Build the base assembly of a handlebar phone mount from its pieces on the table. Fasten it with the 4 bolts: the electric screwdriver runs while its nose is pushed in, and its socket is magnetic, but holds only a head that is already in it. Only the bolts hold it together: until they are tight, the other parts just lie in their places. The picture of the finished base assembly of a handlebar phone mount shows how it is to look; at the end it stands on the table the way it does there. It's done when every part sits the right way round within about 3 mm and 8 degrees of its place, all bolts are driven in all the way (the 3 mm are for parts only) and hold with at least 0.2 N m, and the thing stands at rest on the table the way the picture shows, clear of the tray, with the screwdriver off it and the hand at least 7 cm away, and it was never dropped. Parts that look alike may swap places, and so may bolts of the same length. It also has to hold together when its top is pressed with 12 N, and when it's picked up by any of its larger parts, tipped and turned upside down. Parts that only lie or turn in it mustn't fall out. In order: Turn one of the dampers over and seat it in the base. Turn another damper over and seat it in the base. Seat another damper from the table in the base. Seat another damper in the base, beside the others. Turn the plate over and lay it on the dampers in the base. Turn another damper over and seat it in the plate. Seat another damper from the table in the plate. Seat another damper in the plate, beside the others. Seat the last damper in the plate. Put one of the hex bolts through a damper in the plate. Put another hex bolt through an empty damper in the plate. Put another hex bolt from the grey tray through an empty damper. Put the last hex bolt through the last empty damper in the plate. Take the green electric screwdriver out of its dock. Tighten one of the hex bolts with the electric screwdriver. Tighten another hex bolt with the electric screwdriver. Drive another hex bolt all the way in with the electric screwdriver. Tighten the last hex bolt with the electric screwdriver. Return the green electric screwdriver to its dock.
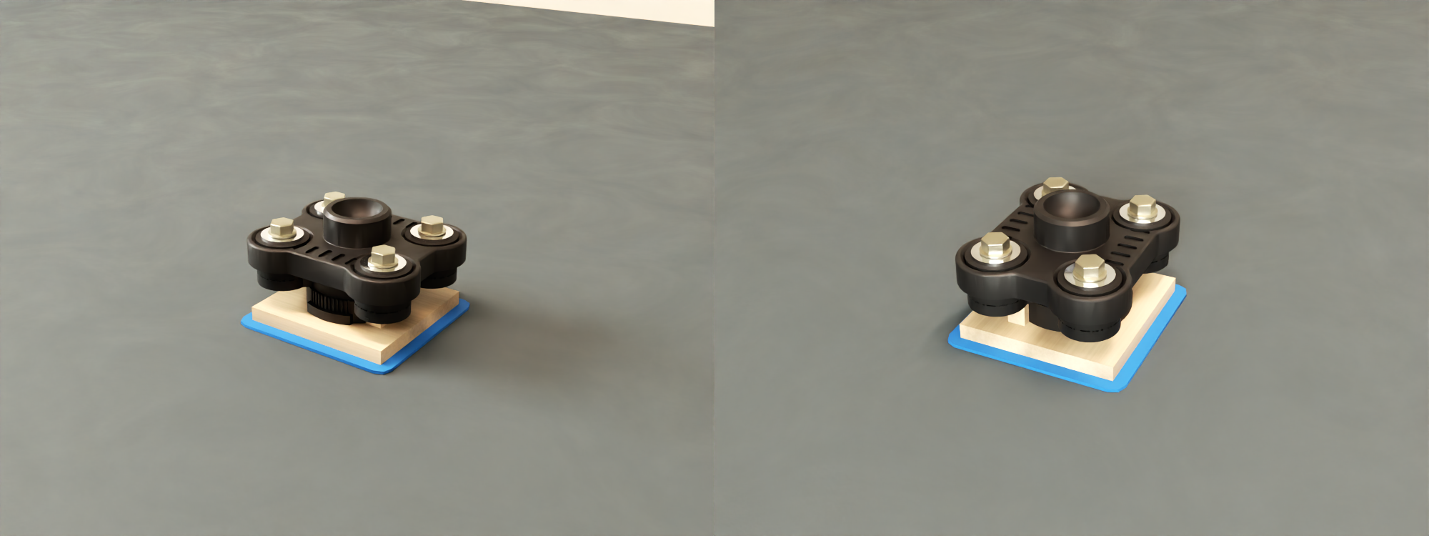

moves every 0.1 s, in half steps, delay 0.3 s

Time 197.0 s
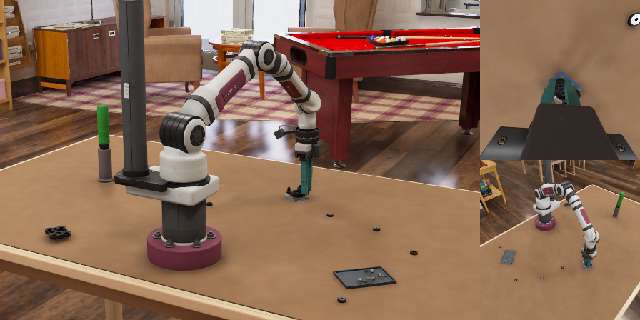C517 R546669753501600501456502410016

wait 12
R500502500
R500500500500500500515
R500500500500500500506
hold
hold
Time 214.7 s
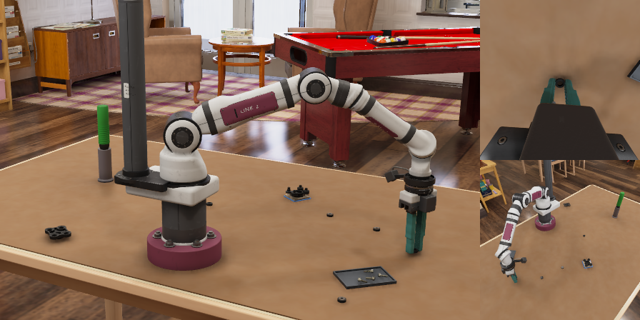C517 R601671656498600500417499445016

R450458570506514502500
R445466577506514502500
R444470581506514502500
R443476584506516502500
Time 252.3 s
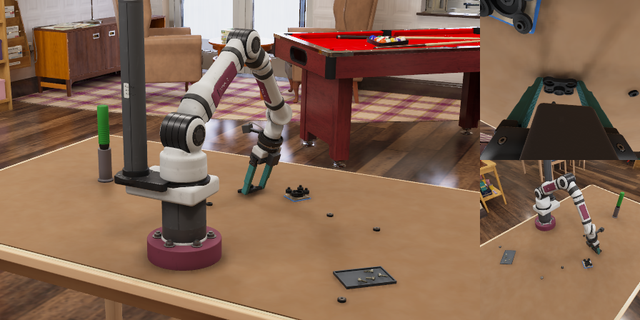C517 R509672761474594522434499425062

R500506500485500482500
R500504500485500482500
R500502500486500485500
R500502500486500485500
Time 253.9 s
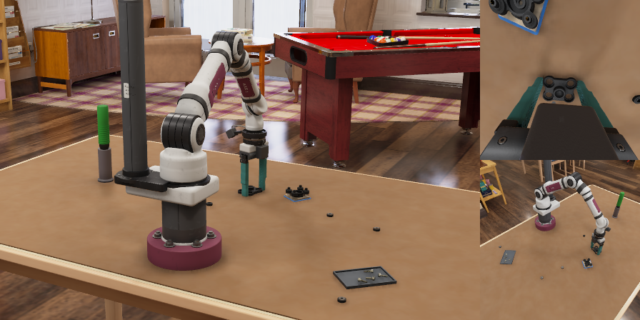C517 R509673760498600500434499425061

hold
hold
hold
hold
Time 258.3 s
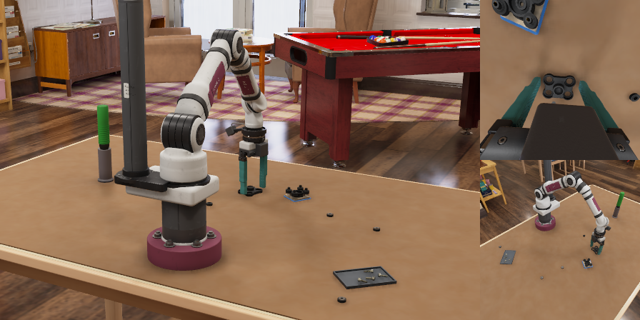C517 R509670760498600500434499425070

R496508505
hold
hold
hold
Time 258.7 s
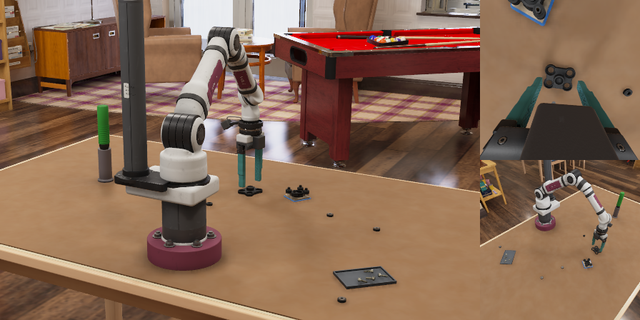C517 R507667762498600499440498420056

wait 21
R500502500
R502508501
R504514501
R502516501
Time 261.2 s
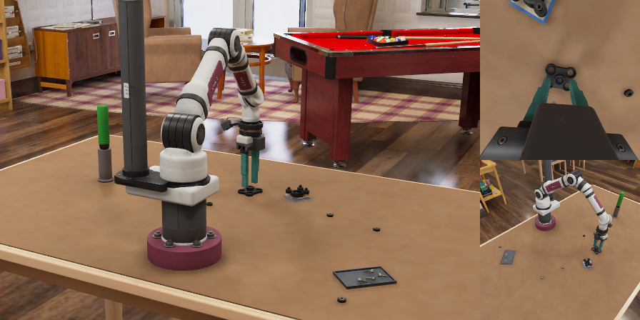C517 R507668763498600499441498419034

R500512500
hold
hold
hold
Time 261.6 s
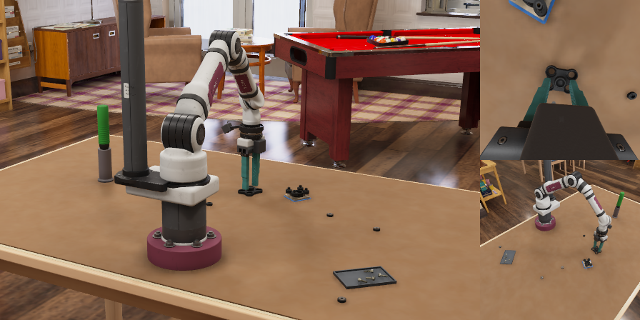C517 R507670763498600499441498419034

hold
hold
hold
hold
R500500500500500500466
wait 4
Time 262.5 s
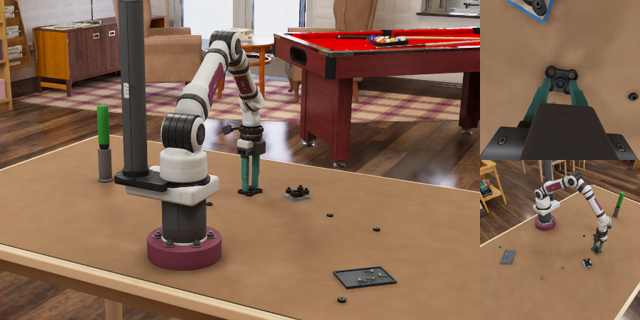C517 R507671763498600499441498419034

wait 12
R500494500
R502482501
R511468497500502500500
R526456492500508500500
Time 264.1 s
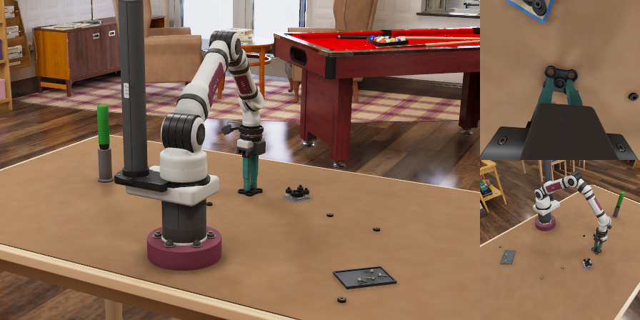C517 R507671763498600499441498419022

R544456487500512500500
R563460483498518499500
R575470476498522499500
R580480474500522500500
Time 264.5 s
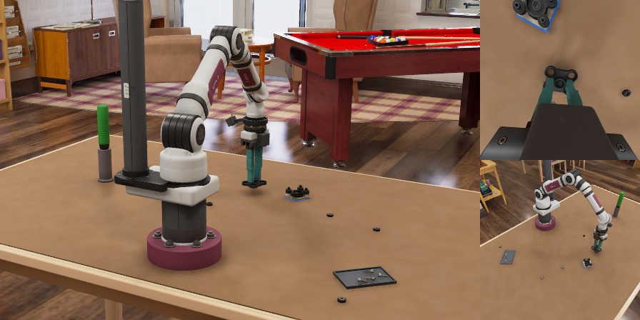C517 R511663762498600500438499422022

R576490474500520500500
R570498479499518497500
R560506484499516497500
R546516488499514497500
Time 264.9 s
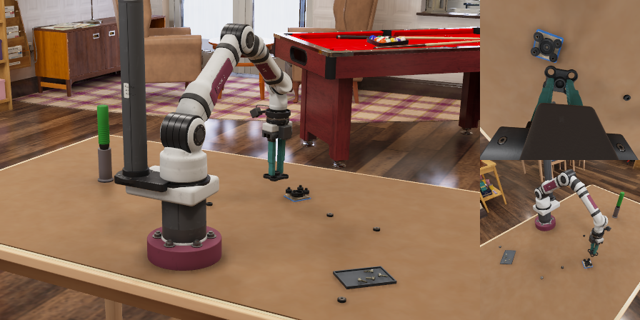C517 R527658756497600500426498432022

R530520493501508498500
R516520497
R506514500
R502508501
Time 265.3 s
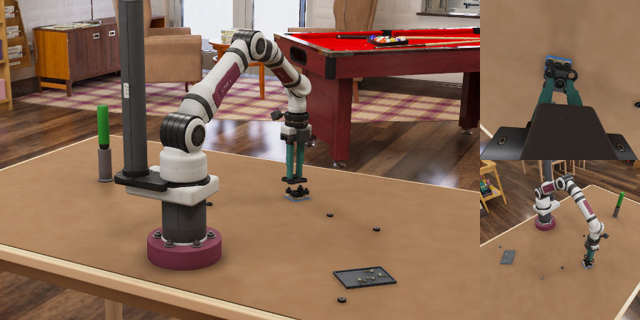C517 R539660753498600499419498441022

hold
hold
hold
hold
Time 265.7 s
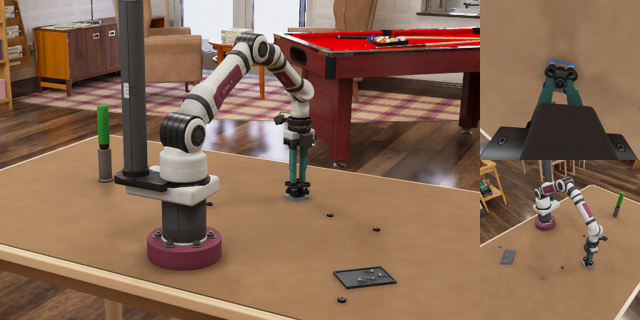C517 R540662753498600500419498441022

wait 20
R500504500500502500500
R501508498
R501512498
R500512500
R500512500
R500508500
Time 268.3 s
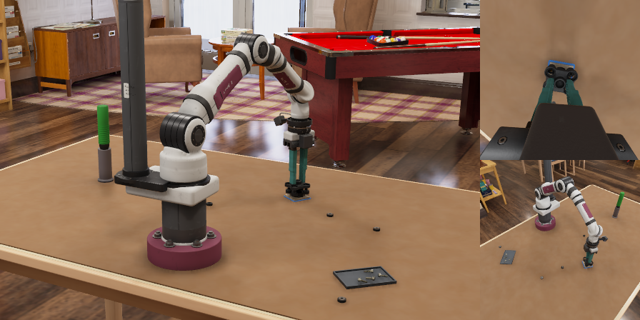C517 R540663752498600500419498442022

R500504500
hold
R497500501500498500500
R497502501500496500500
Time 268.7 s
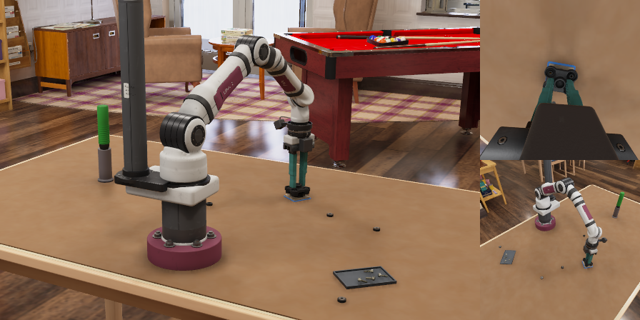C517 R540666752498600500419498442022

R498502499500502500500
R501502498500506500500
R503502499500500500500
R502502501500494500500
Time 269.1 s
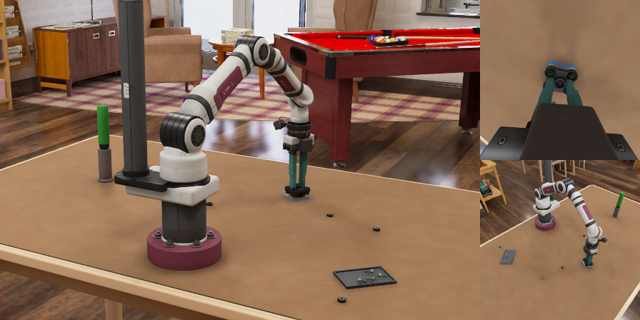C517 R540666752498600500419498441022

R500502500500500500500
R500504500500506500500
hold
R500502500498500499500
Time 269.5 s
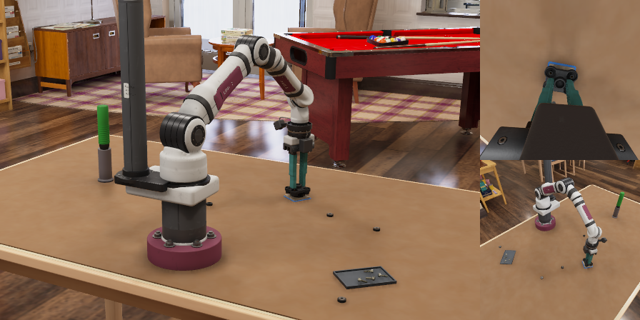C517 R540666752498600500419499441022

R500502500498498499500
R500502500500498500500
hold
hold
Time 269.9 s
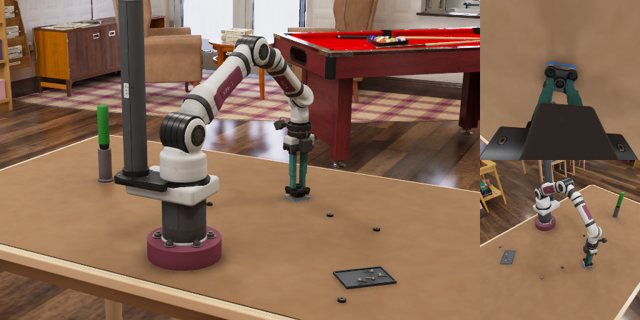C517 R540666752499600499418499443021

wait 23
R500502500500500500514
R500502500500500500507
hold
hold
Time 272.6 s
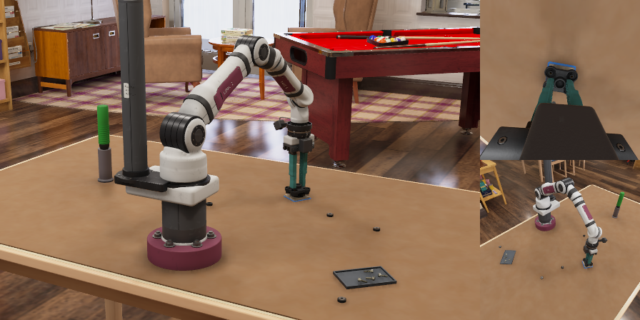C517 R540666752498600500419499442021

hold
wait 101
R498494499
R498480499
R492468498503498505500
